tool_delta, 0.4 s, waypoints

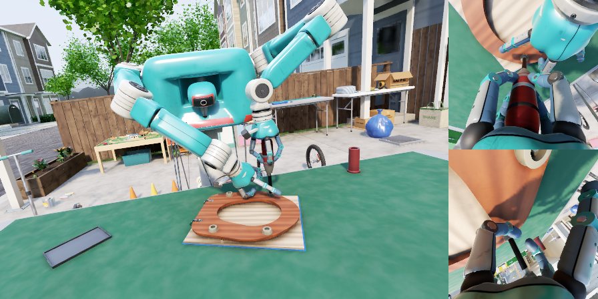R 72 332 732, 54 72 44, 56 -70 46, 13, tips 0 -13 111, 96 0 109, 0 13 111, -96 0 109. L 112 233 712, 6 100 2, -100 6 -1, 24, tips 0 19 121, 18 0 122, 0 -19 122, -20 0 122. Base. Camera 382, -3 25 97, 99 12 0

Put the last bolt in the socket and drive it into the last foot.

R499500500500500500501t500500500i500500500m500500500r500500500 L499499499500500500485t500474484i464501470m500536470r536500471 B500500500
